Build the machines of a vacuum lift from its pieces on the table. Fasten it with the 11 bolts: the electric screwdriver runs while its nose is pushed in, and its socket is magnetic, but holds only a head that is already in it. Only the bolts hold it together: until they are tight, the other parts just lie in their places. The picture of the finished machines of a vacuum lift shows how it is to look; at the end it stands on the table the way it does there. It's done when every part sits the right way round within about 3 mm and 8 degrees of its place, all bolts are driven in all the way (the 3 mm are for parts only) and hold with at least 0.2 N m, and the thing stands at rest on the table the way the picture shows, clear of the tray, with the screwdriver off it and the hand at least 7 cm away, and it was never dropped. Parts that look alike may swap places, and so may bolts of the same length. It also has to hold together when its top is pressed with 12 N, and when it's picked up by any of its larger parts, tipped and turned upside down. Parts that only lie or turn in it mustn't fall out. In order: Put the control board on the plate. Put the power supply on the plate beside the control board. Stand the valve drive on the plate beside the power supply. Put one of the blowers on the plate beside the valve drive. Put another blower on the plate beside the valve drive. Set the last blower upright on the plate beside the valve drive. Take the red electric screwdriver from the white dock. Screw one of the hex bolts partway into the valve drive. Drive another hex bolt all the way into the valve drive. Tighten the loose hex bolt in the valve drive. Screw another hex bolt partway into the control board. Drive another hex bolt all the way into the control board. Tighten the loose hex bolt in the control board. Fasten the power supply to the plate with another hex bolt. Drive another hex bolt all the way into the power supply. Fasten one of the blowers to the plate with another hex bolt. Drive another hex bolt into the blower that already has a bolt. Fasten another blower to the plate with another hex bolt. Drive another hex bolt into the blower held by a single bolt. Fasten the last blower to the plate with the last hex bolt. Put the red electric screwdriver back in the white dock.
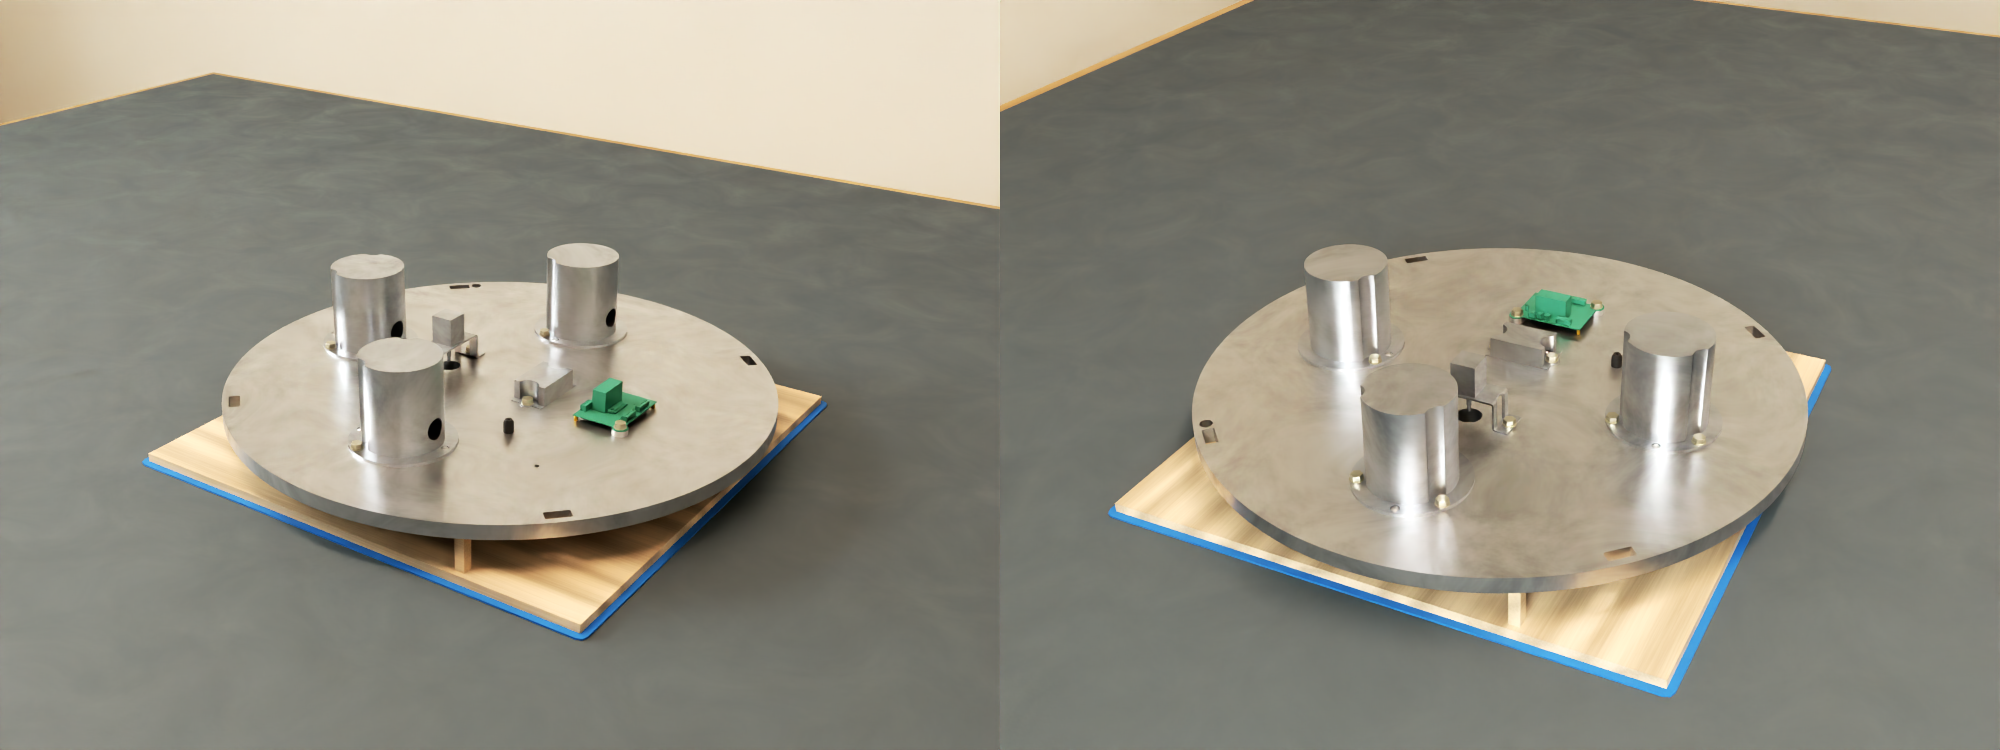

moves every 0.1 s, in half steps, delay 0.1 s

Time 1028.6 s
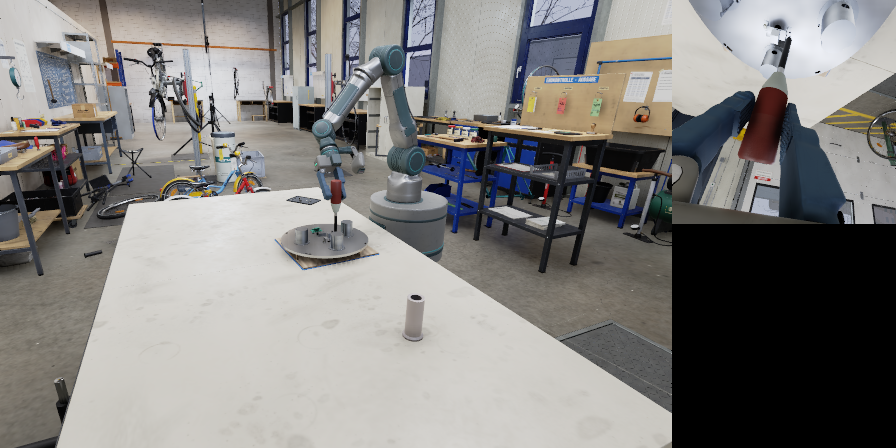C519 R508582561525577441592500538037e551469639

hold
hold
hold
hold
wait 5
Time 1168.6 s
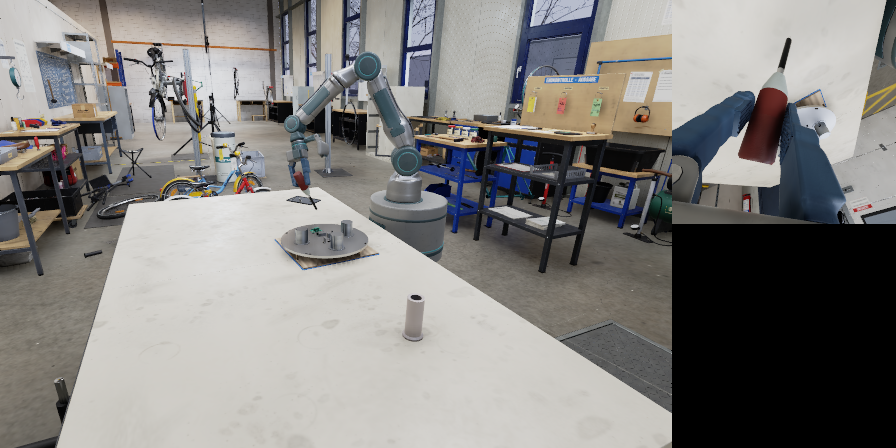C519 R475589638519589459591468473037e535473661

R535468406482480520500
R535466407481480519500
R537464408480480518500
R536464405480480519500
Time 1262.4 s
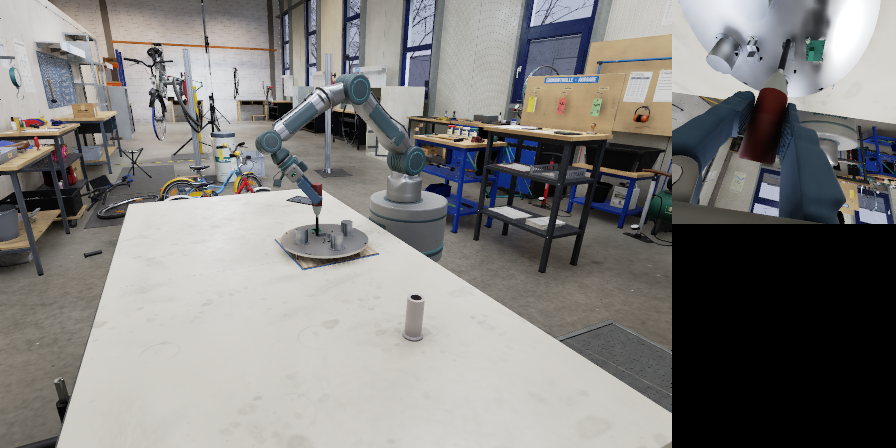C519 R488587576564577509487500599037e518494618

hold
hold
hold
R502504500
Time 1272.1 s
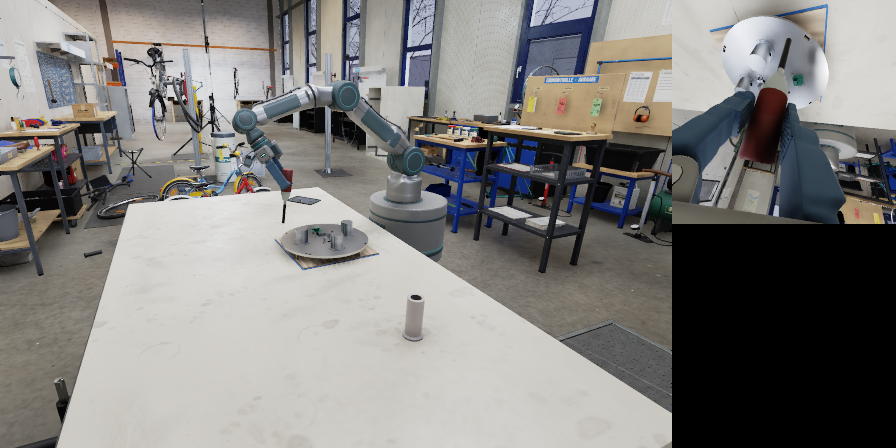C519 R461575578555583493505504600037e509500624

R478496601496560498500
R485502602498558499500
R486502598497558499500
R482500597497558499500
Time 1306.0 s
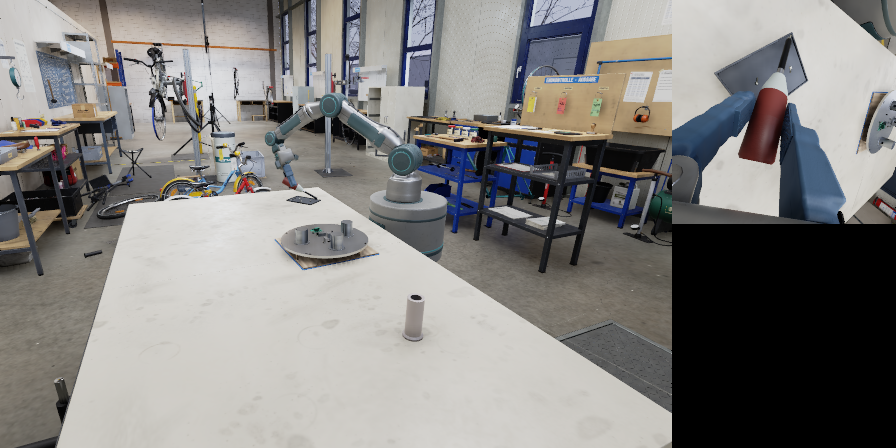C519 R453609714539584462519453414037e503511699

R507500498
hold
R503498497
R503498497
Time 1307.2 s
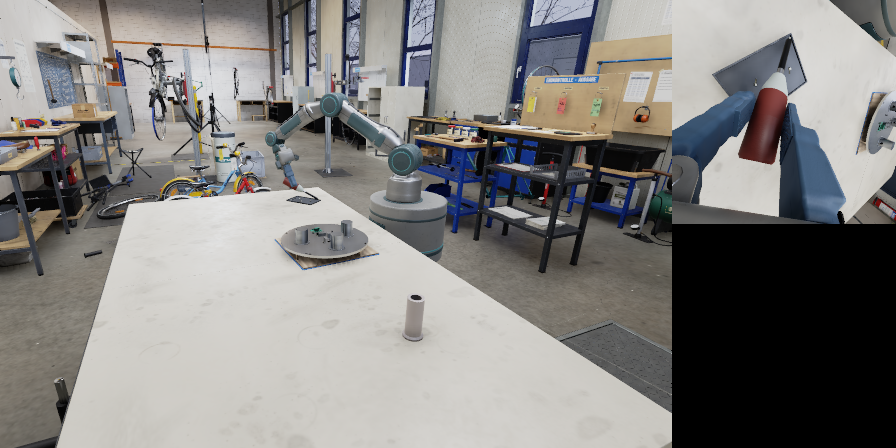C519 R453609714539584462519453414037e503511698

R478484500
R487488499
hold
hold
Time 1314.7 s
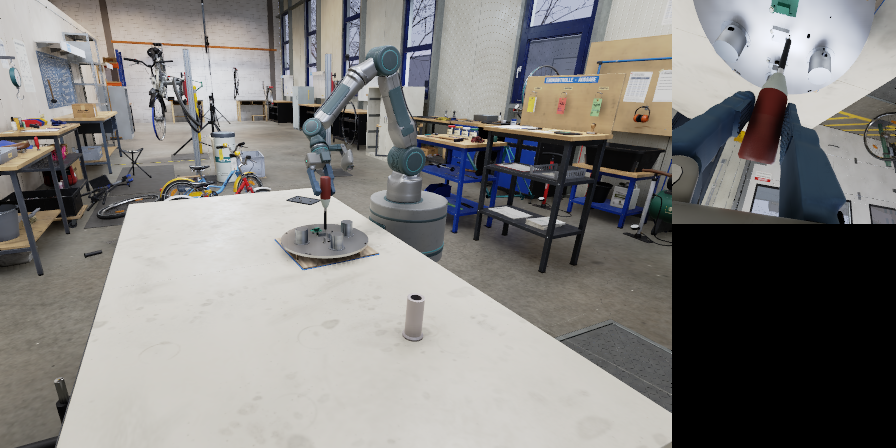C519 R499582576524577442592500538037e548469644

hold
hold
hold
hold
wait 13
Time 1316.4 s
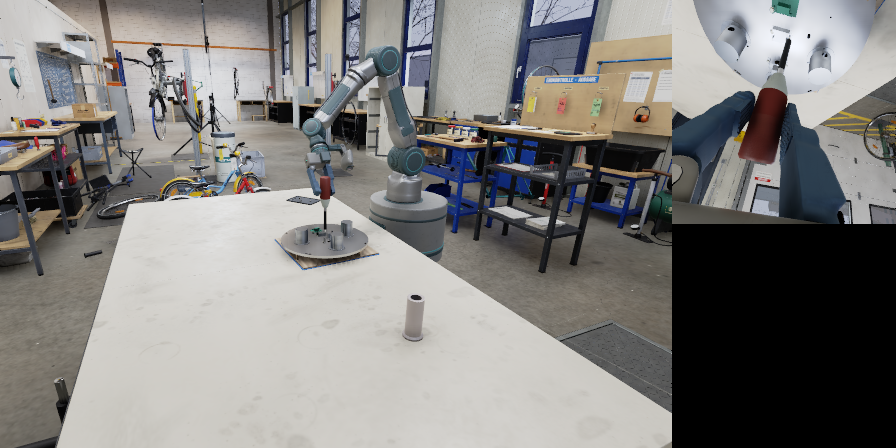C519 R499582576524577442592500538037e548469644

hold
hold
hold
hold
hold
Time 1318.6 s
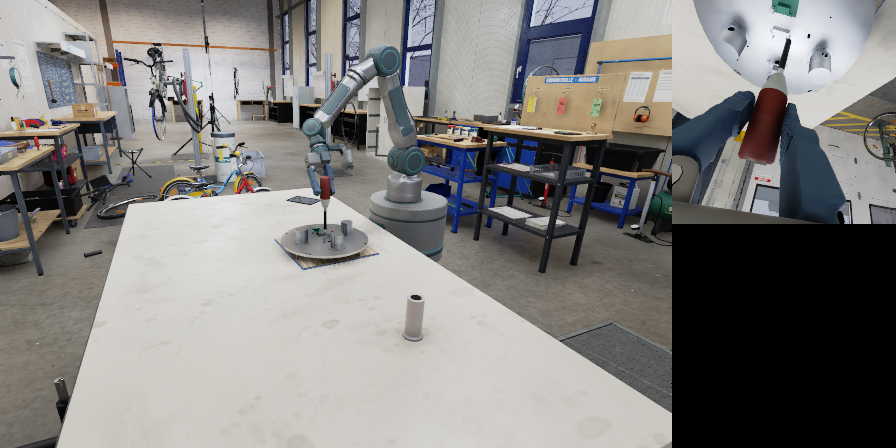C519 R499582576524577442592500538037e548469644

R503506499
R501506498
R501504498
hold
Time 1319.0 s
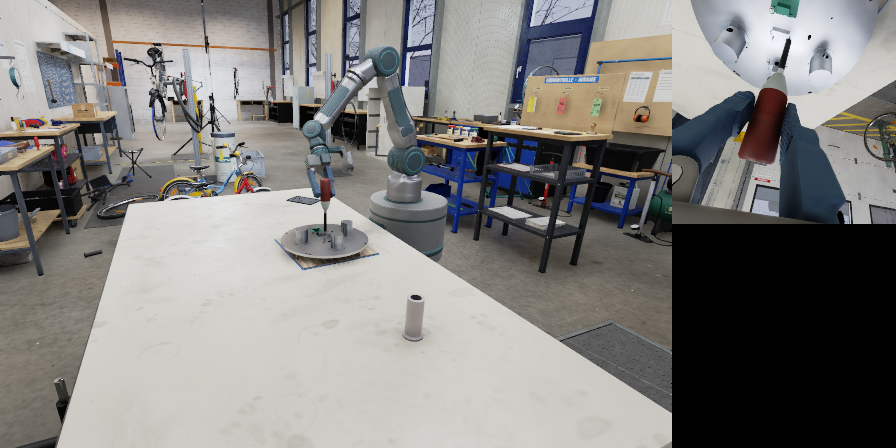C519 R499584575524577442592500538037e546470643

R502500501
R501500503
hold
hold
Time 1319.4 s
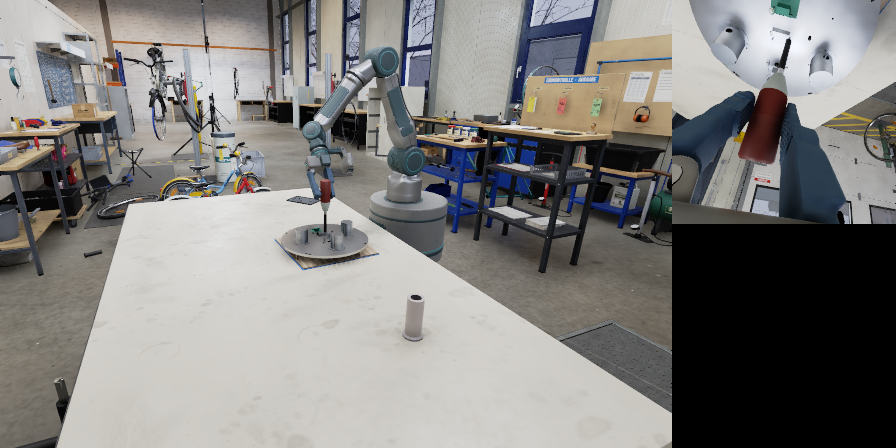C519 R499585575524577442592500538037e546470643

hold
hold
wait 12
R502498501
R504500502
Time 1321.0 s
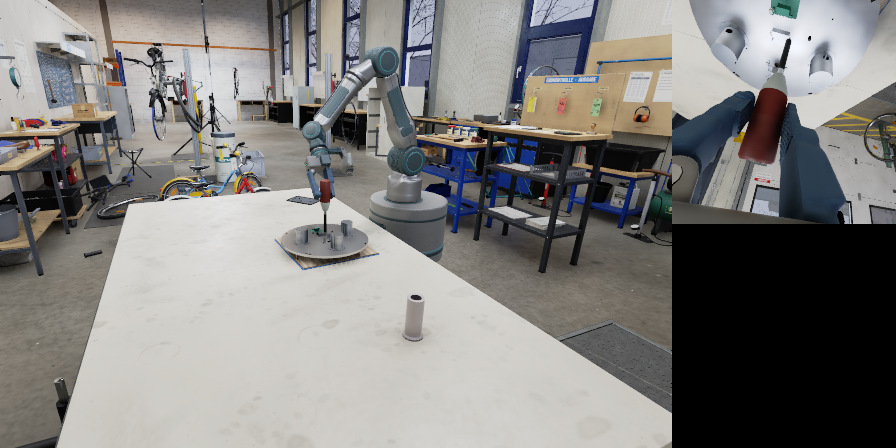C519 R499585575524577442592500538037e546470643

R504500502
R504500502
hold
R502498501
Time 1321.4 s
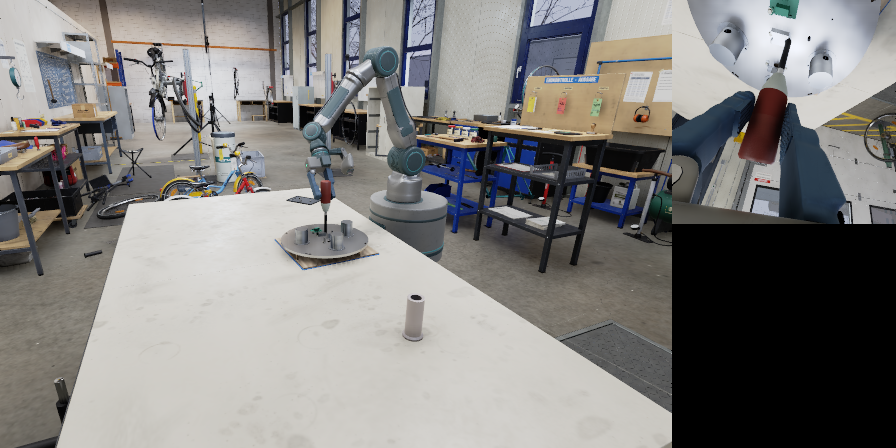C519 R499586575524577442592500538037e546470642

R501498503
hold
hold
hold
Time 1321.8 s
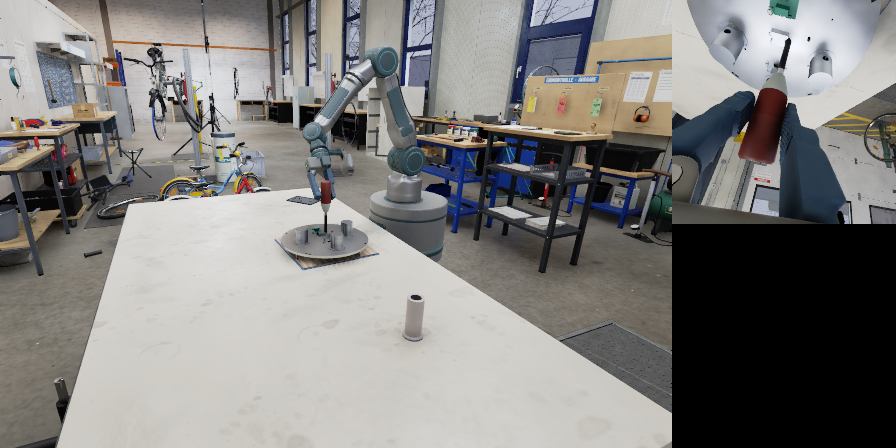C519 R499586575524577441592500538037e545470642

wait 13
R501496503
R499496502
hold
R503496499
R503496499
R502498501
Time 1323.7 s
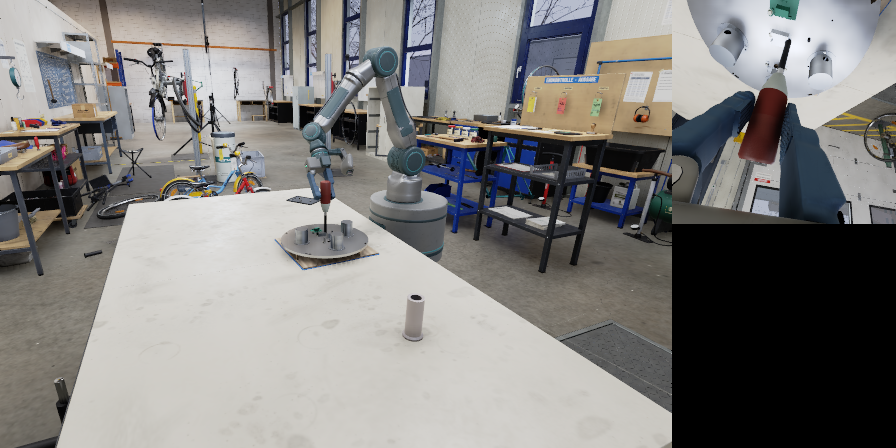C519 R499586575525577442592500538037e545470642

hold
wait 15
R502500501
R502502501
R502504501
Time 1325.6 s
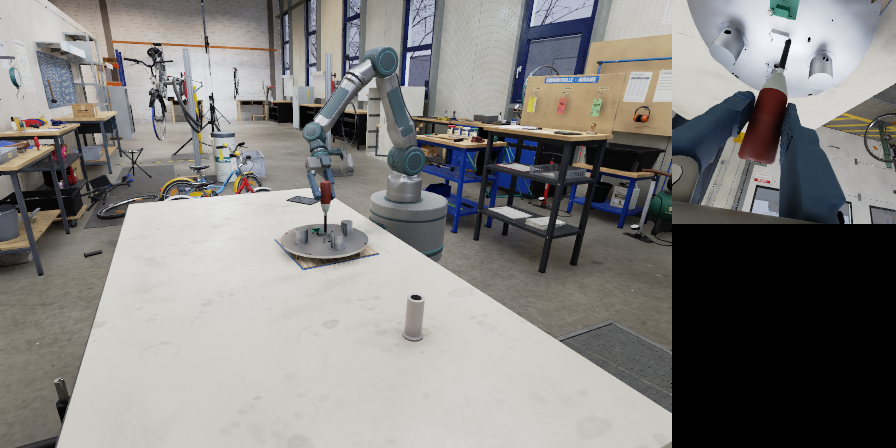C519 R499586575524578442592500538037e545470642

R502504501
R502504501
R502504501
R502504501
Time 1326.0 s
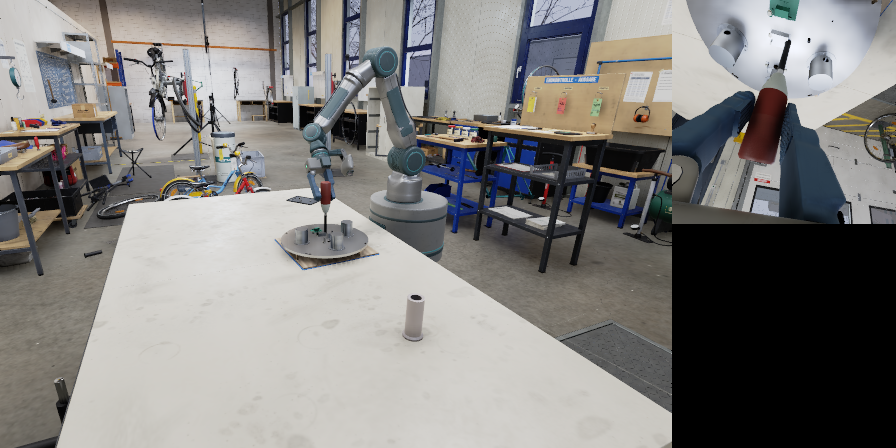C519 R499587575524577442592500538037e545470642

R503504499
R503504499
R503504499
hold
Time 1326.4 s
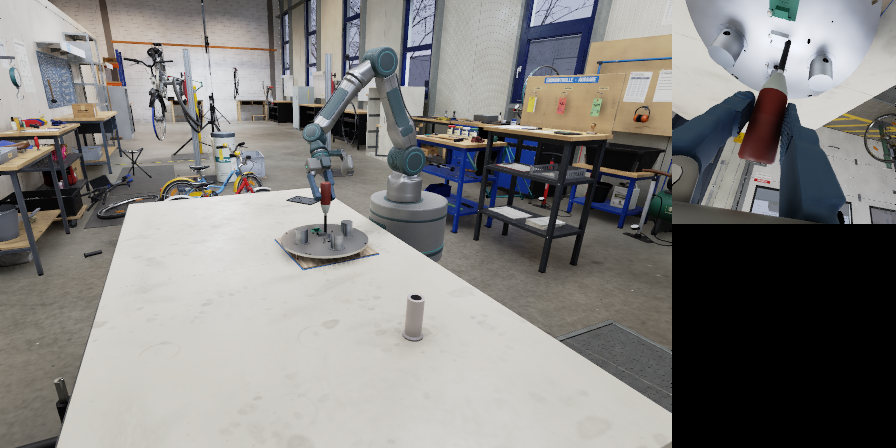C519 R499587575524578442592500538037e545470642

R503504499
hold
R503504499
hold
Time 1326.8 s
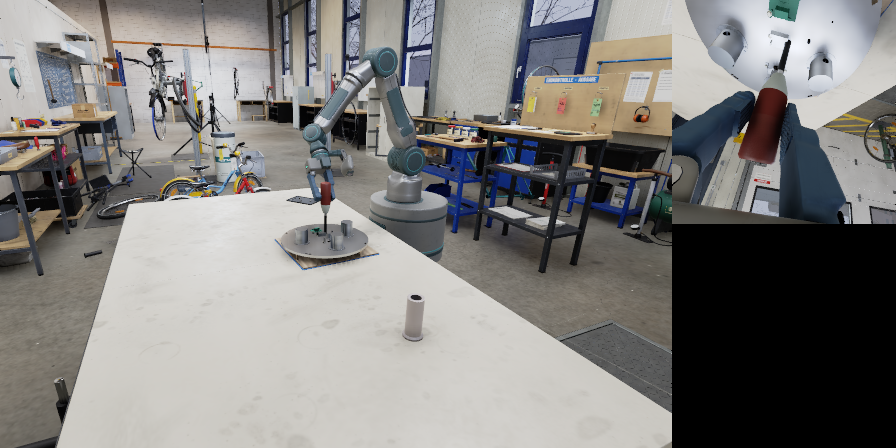C519 R499587575524578442592500538037e545470642

R502504501
hold
hold
hold
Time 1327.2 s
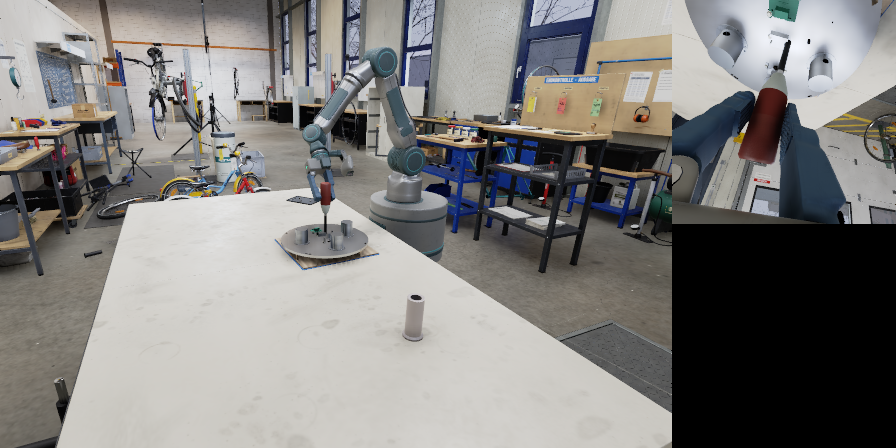C519 R499587575524577442592500538037e544471642

hold
hold
hold
R503504499
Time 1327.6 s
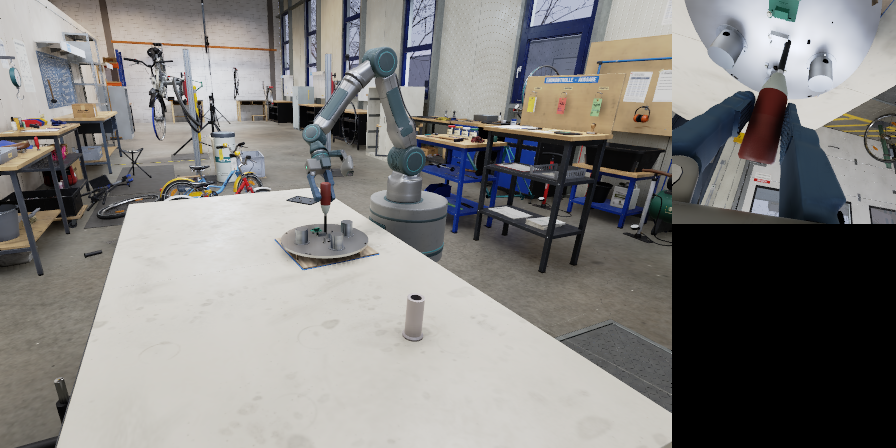C519 R499587575524577442592500538037e544471642

hold
R503506499
hold
R502504501
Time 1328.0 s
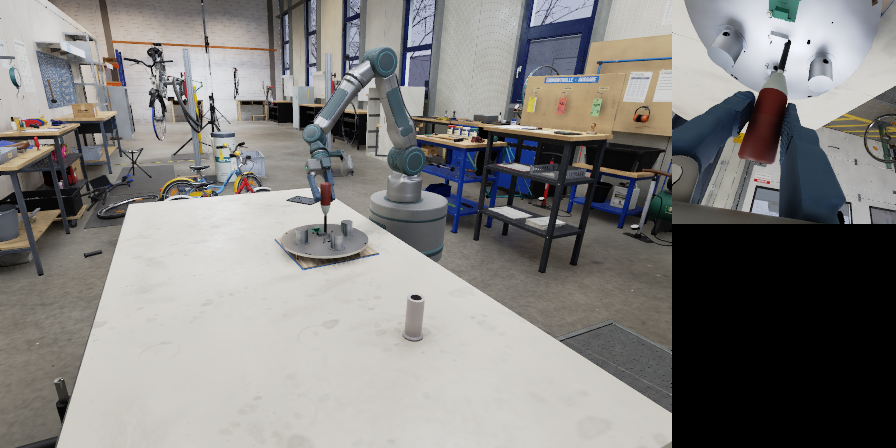C519 R499588575524578442592500538037e544471642

R502504501
hold
R502504501
hold
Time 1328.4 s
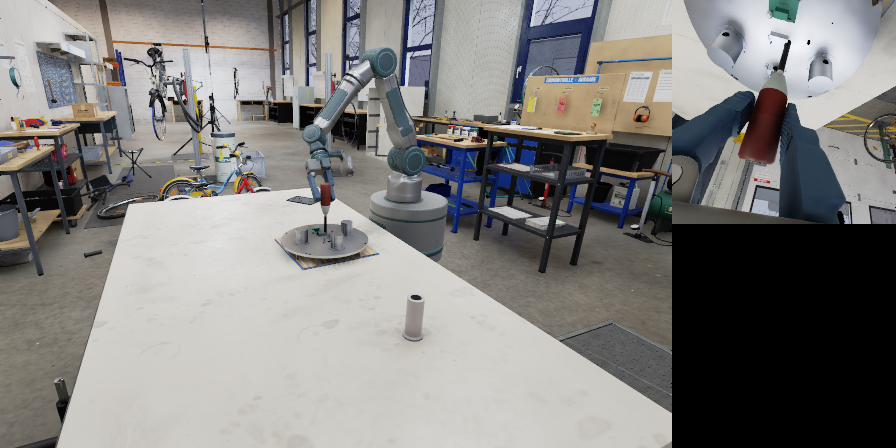C519 R499588575524577442592500538037e544471642

hold
hold
hold
hold
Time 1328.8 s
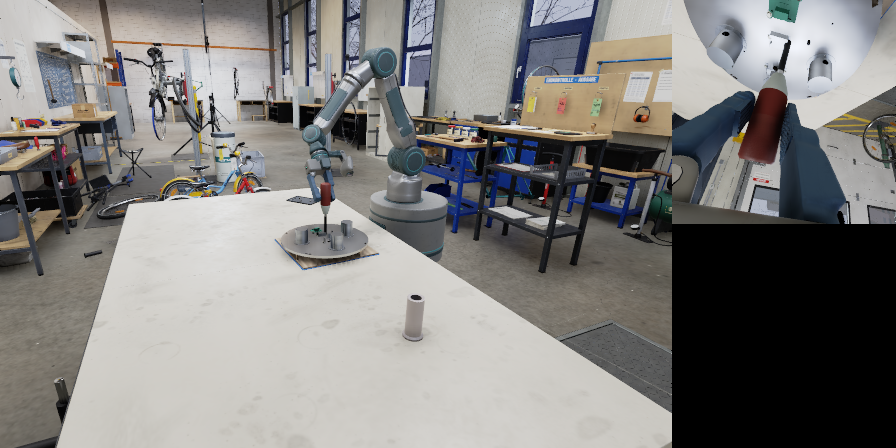C519 R499588575525577441592500539037e544471642

hold
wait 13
R502502501
R502496501
R503490499
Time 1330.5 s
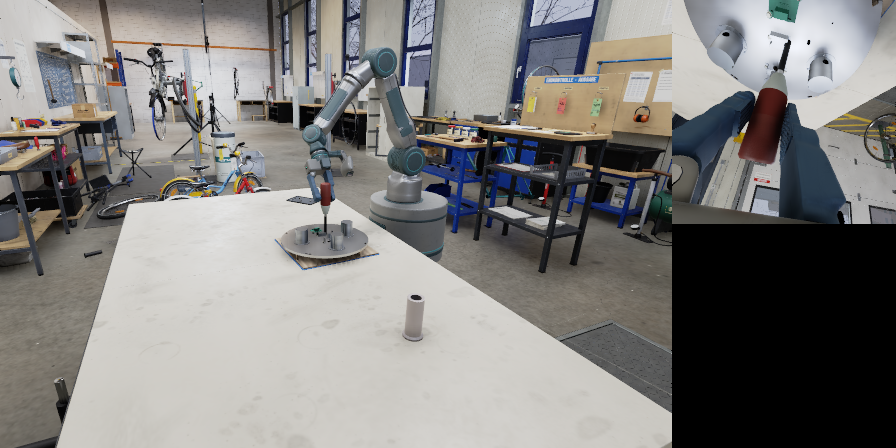C519 R499587575525577441592500538037e544471642

R503486499
R502478501
R505466504
R506468507
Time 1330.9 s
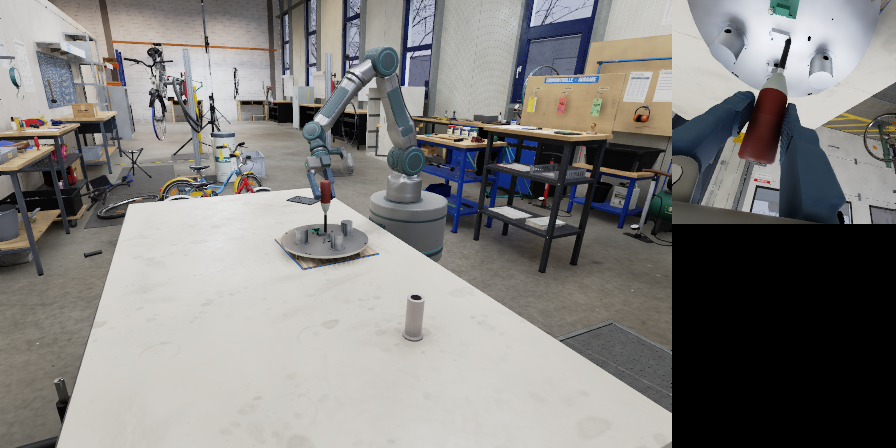C519 R499584575524578442592500538037e546470642

hold
R502492501
hold
hold
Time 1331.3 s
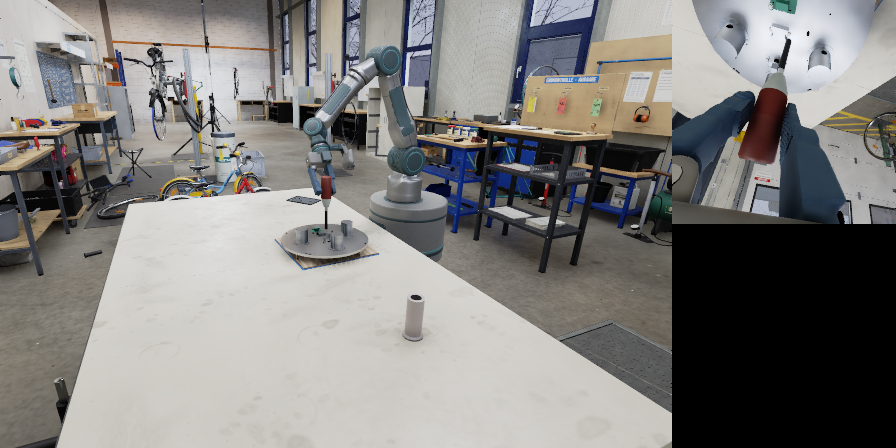C519 R500582575524577442592500538037e548469644

R501496503
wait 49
R503494503
R509486510
R520474521
R538456539
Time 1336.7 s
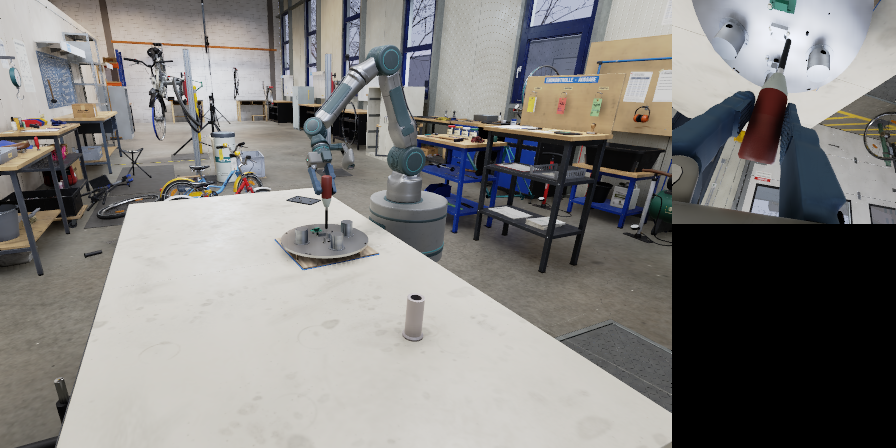C519 R500581576524577442592500538037e549468644

R551442555500502500500
R547436571500508500500
R529442585500516500500
R499460594500528500500
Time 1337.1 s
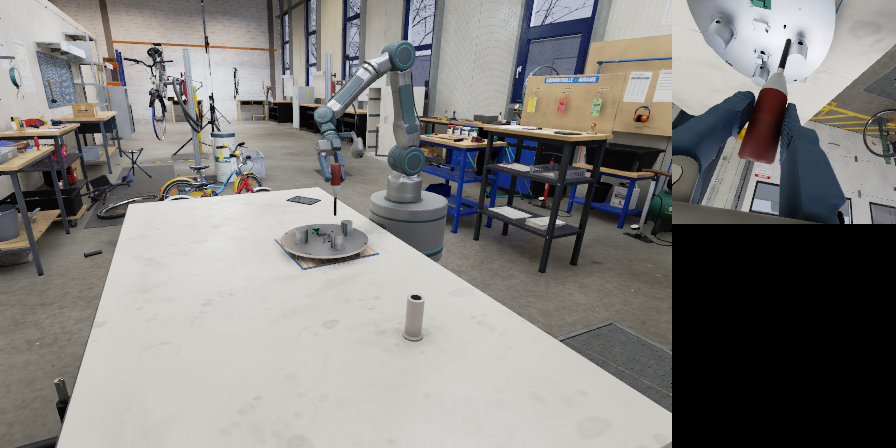C519 R509570587522577441594500535037e566464653

R475480599500538500500
R460494601500542500500
R455498601502544500500
R451500599502546500500
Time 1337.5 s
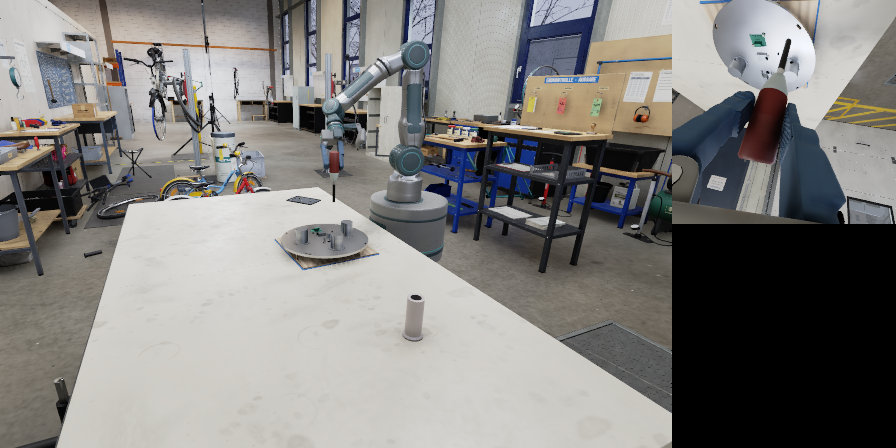C519 R505565608507577436599500510037e579463658

R450502601502548500500
R450500601502546500500
R451496601502546500500
R451496603502546501500
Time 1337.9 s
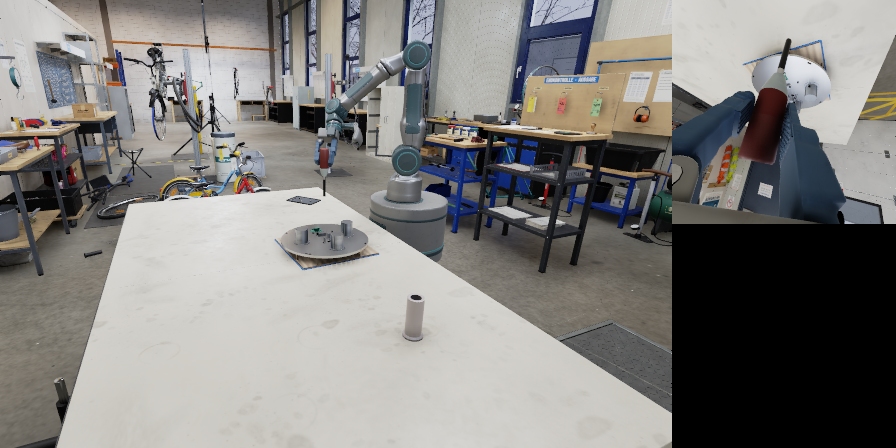C519 R495566629485577438597500477037e582463658

R453498604503546501500
R451500604503548501500
R447500601500548500500
R447500602500546500500
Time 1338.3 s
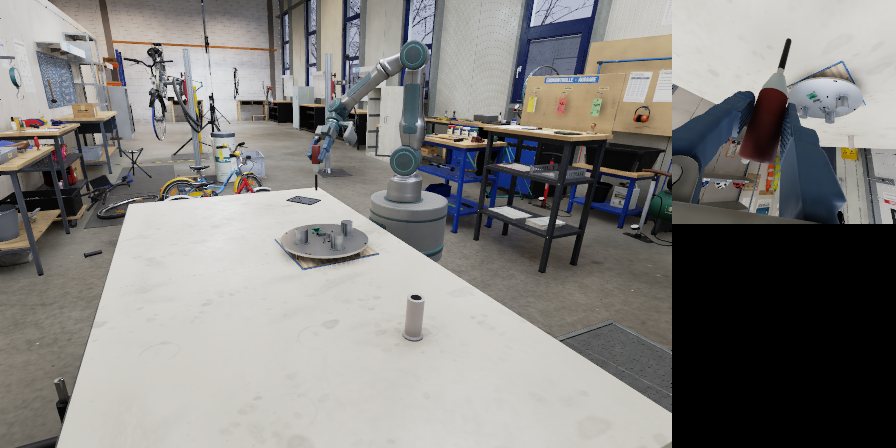C519 R485566651465577446584500446037e580463658

R450500605501546502500
R457500606503548500500
R458500605503548500500
R457498603502548501500
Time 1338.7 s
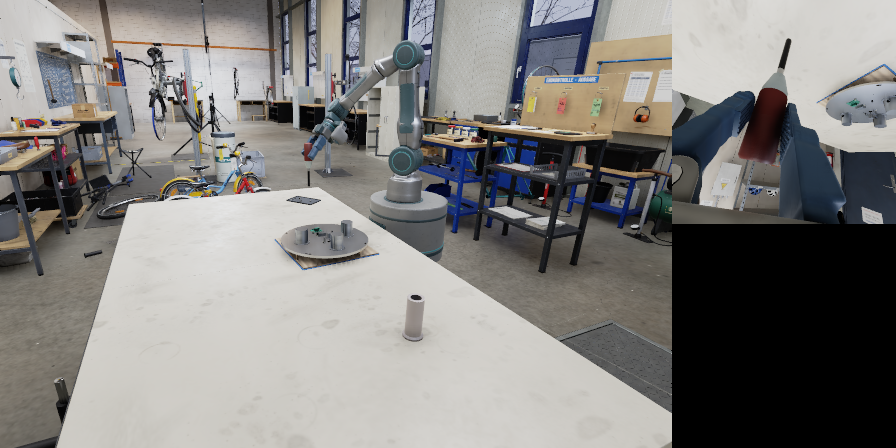C519 R474566673450577460561499421037e575463660

R455498604502546501500
R456506606502544501500
R459516604502542501500
R467540592501532503500
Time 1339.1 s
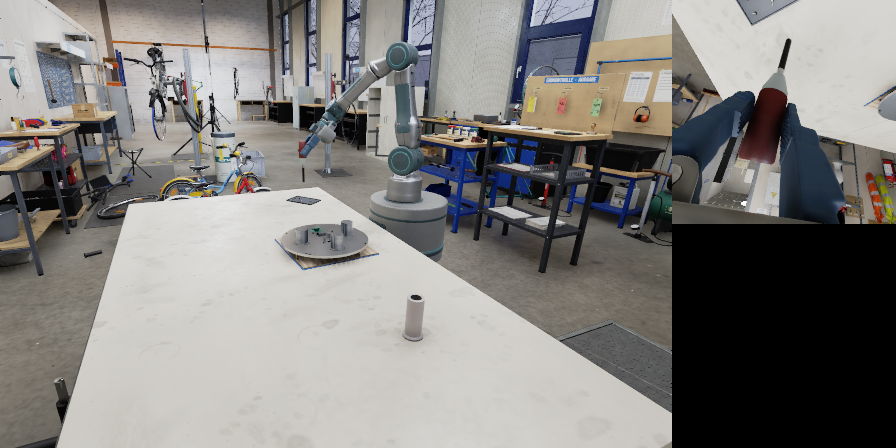C519 R464567695440577479532499405037e568464665

R477564575501520502500
R486580560502510500500
R492582545
R497566528
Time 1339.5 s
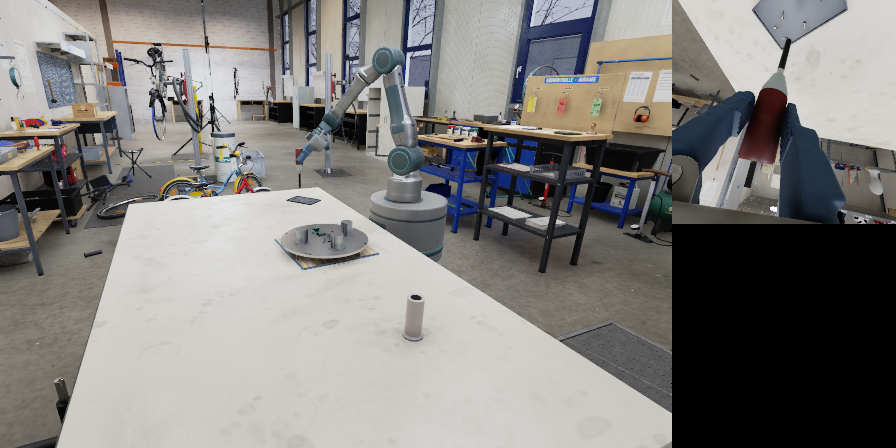C519 R459580711437577489517499401037e556467676

R500542512
R502518502
R502504500
hold
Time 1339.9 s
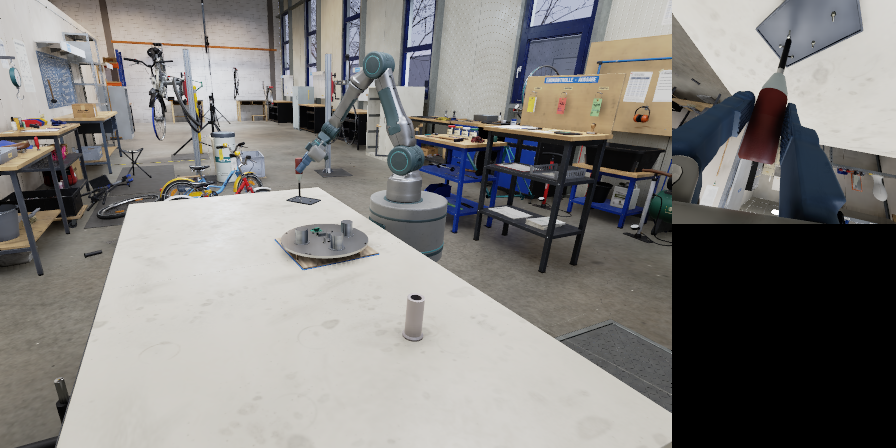C519 R458591715437577489516500401037e549471682

hold
hold
R502496498
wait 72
R502502500
R502506500
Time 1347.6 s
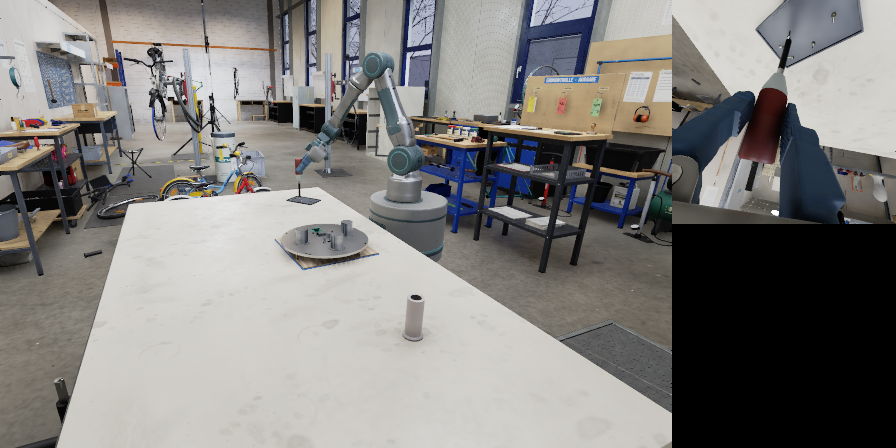C519 R458591715437577489516500401037e548471683

R502506500
R504504499502498500500
R504500499502488500500
R504498501500476502500
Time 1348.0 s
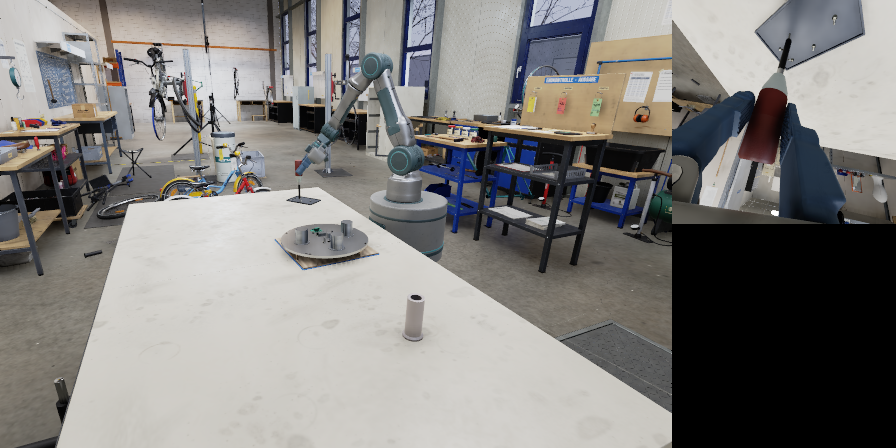C519 R458593715437577489517500401037e547472684

R505498505500460502500
R508498508502450501500
R509498510502446501500
R510498511500444500500
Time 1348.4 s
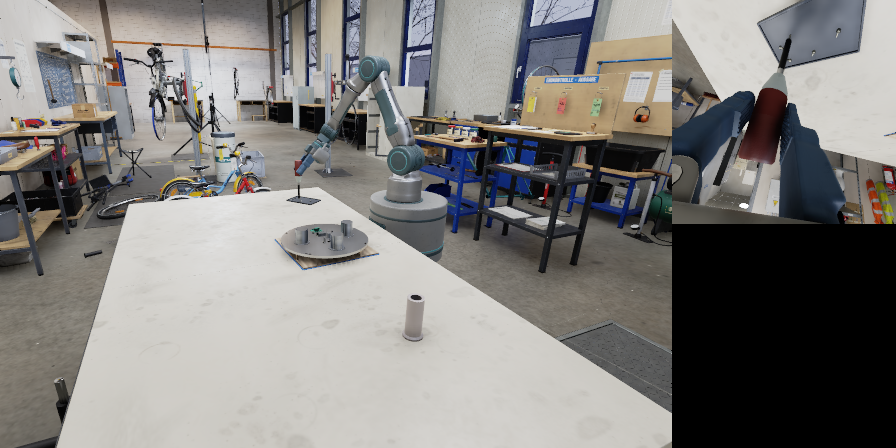C519 R458594716442577473543500410037e544475690

R509498512500444500500
R509498514500444500500
R509500514501444501500
R507500515503446500500
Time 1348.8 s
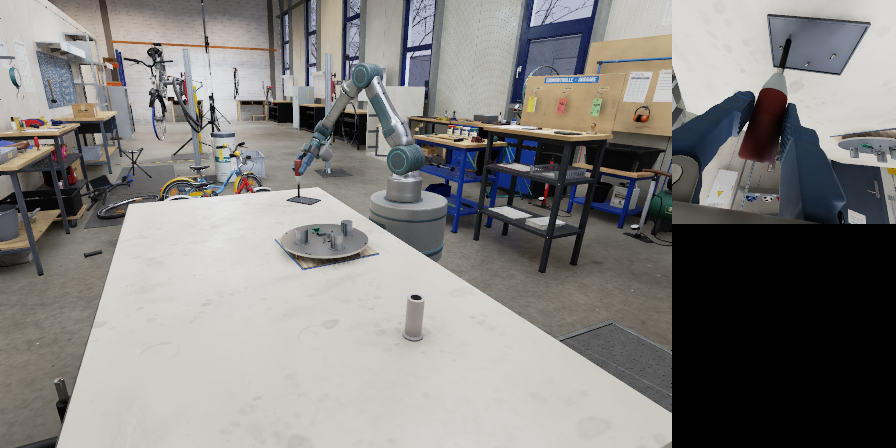C519 R460594719458577452576500435037e538482700

R506500515502446499500
R504500516500444500500
R503500516500444500500
R501500518501446502500
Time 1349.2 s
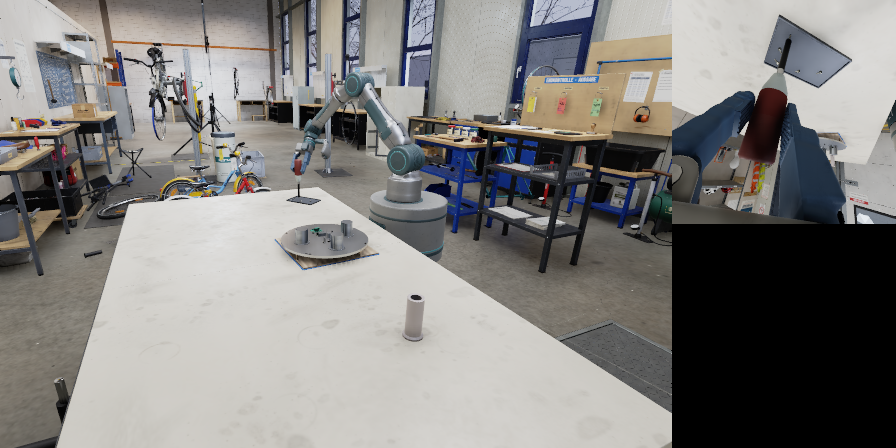C519 R461594724485577438597500476037e527493709

R502500518502446502500
R502500518502446500500
R498498514500450500500
R497498512500460502500
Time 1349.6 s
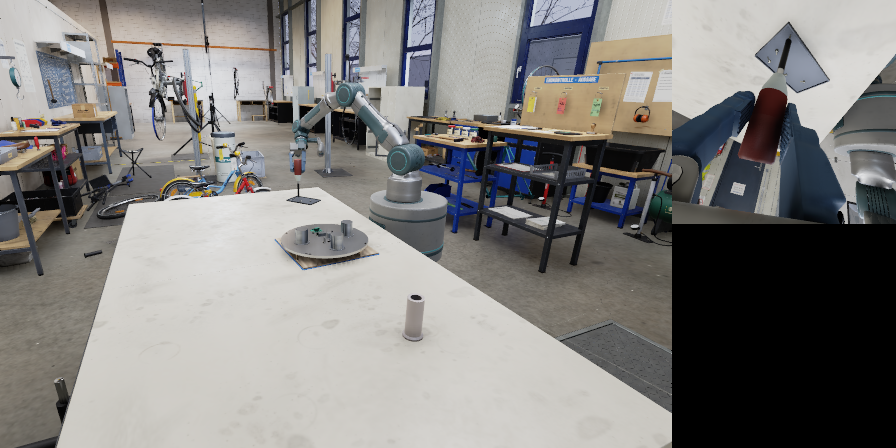C519 R461594728508577437599499511037e520501711

R498500510502478502500
R500498506502492501500
R501492504
R501488498504496499500
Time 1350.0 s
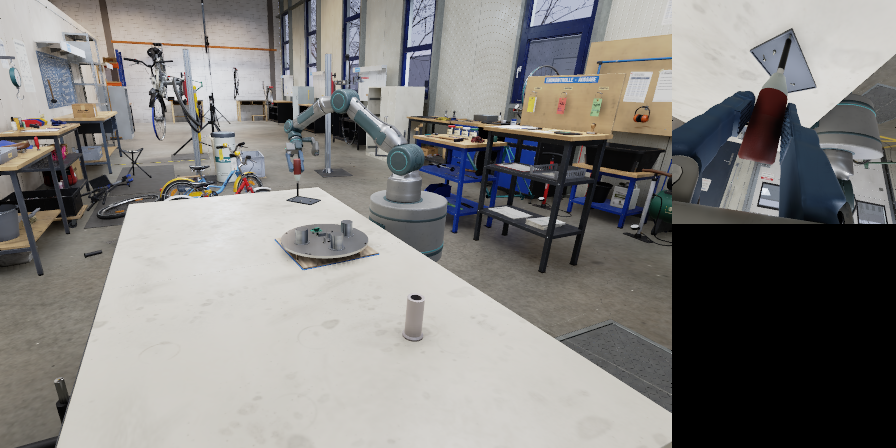C519 R461594730520577439595499530037e515507713

R497488482515488498500
R496492465527478494500
R494496454537468491500
R496502452545460488500
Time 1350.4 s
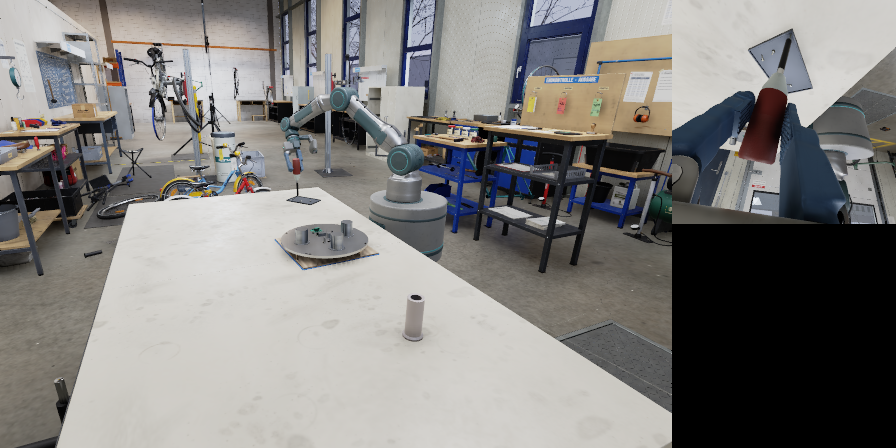C519 R460593727527582450592493538037e514504707

R500506451548458489500
R505510450547460488500
R510514451547460488500
R513518454546458488500
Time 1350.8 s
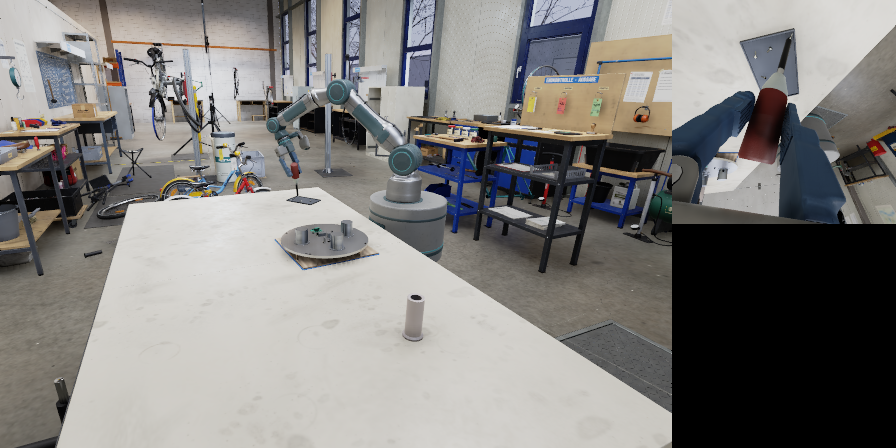C519 R460595716545589496574466558037e509495684

R518522457545458489500
R524524461546460489500
R527528465547460488500
R525528469545462488500
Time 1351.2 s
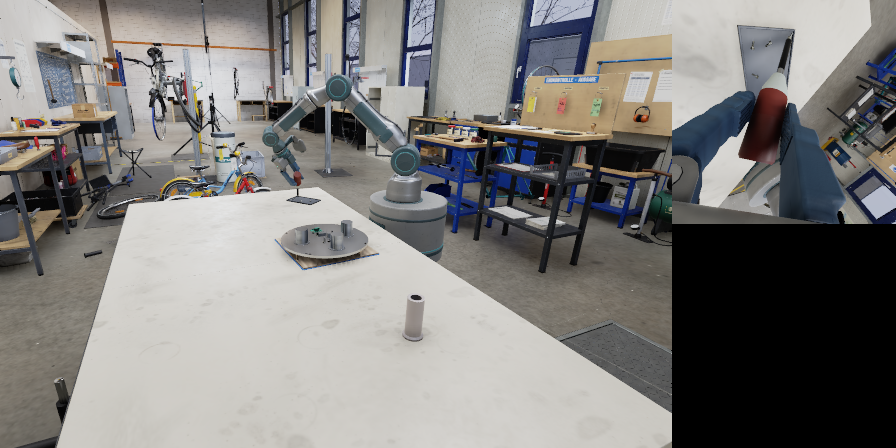C519 R463600708548581534554442561037e508493671

R521524476535468491500
R516516485523478494500
R510506493510490498500
hold
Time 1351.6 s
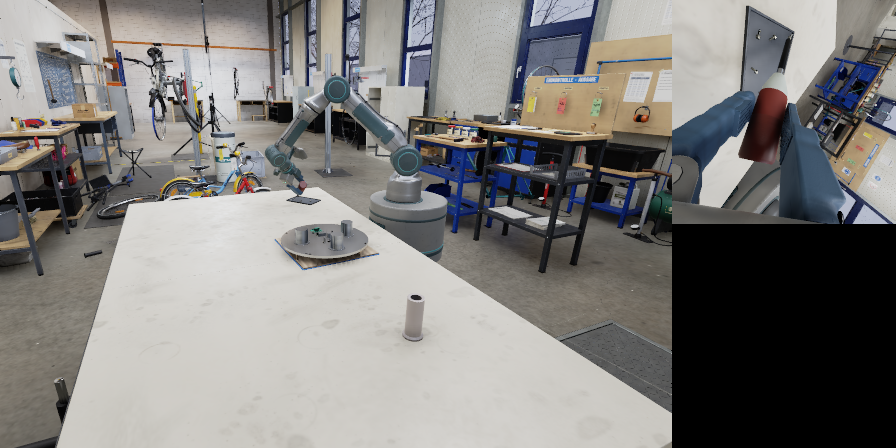C519 R467606703541563566535423553037e505495659

hold
hold
hold
hold
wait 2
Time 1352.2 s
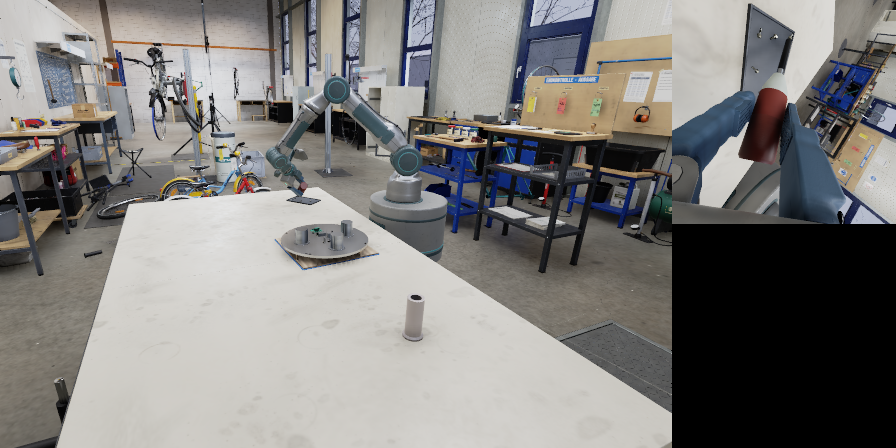C519 R467606703541563566535423553037e505495659

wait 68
R503496501502498499500
R507498503502496499500
R509500506500494500500
R510500508500492500500
R509500511500492500500
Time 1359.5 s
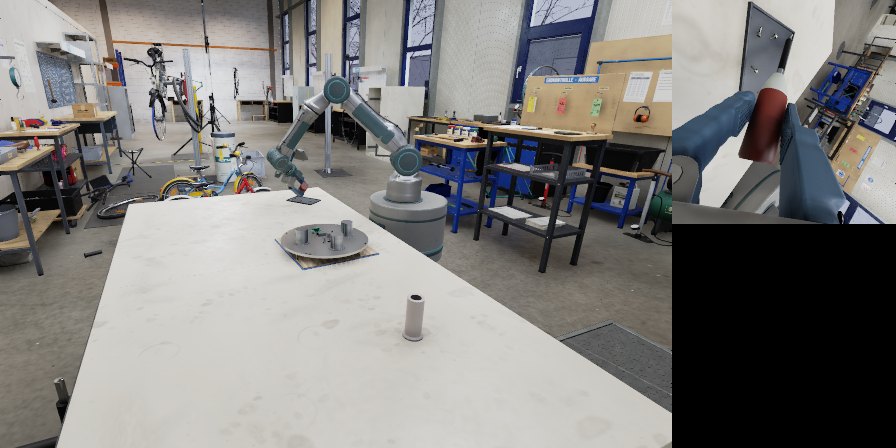C519 R468607703539563567533422554037e505495659

R507500512500492500500
R506500510
R504500507
R502500504503498501500
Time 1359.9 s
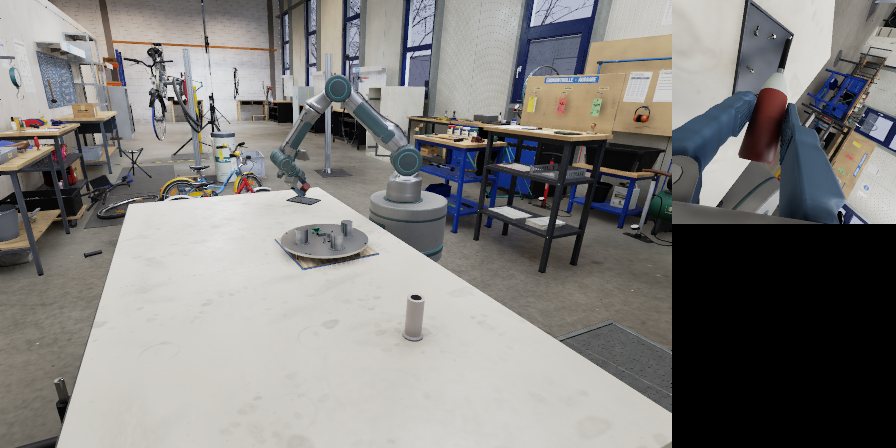C519 R469608706536563569530422555037e506494660

R501502502
R502502499500500500500
R501498502
hold
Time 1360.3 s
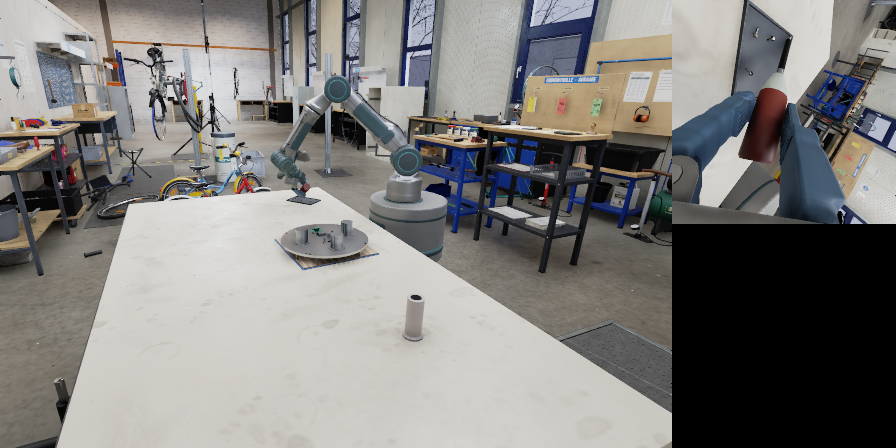C519 R469608707535562570530422554037e506494660

R501496502
R503494501
R502492499
R505488493
